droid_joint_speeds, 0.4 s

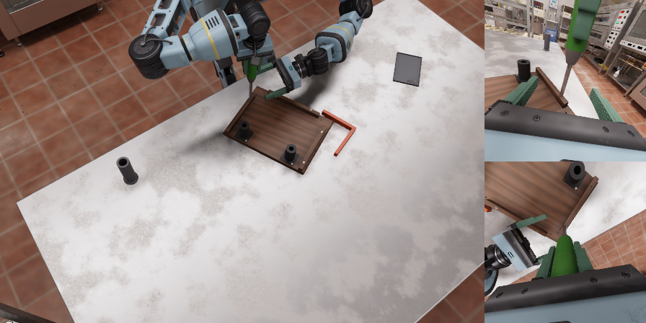R joints 107 56 -71 134 -86 102 -84, 365 -225 947, -3 0 -100, -33 -95 1, 33. L joints 73 13 -74 91 -67 36 -69, 378 -186 855, -24 -96 -17, -97 24 0, 100. Torso joints 390. Base. Camera 1085 -767 1961, -39 28 -88, 57 82 1

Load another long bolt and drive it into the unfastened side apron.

[-0.01, 0.01, 0.00, 0.01, -0.01, -0.01, -0.01, 1.00, 0.00, 0.00, 0.00, 0.00, 0.00, 0.00, 0.00, 0.09, 0.000, 0.000, 0.000, 0.000]
